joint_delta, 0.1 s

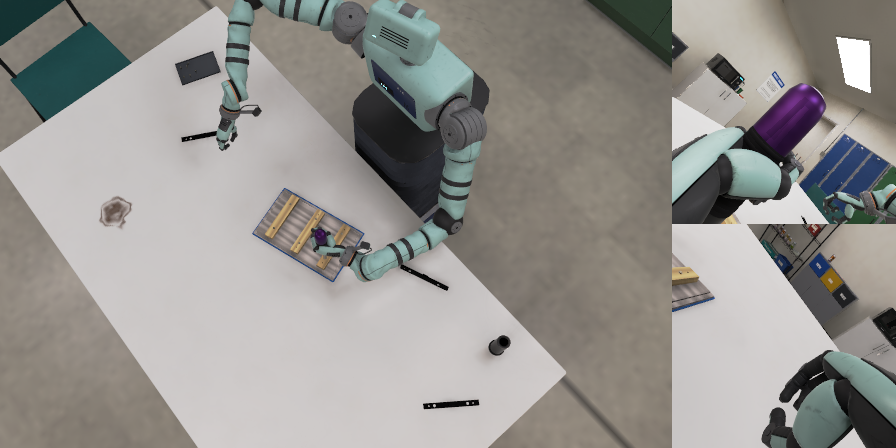R joints 91 81 -101 106 72 -37 60, 550 -296 127, 0 0 -100, 97 25 0, 3, tips 15 28 90, 15 51 92, 6 37 62. L joints 30 28 -7 82 143 -66 21, 534 131 194, -27 -96 11, -96 26 -12, 0, tips 31 -54 86, 16 -28 62, 4 -27 61. Torso joints 221. Base. Camera 830 697 1909, -19 -29 -94, -76 64 -5

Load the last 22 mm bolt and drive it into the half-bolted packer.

Rt500501500i500500500m500500500 L501498499494499496495500t497490494i502489483m500490486 B500500500
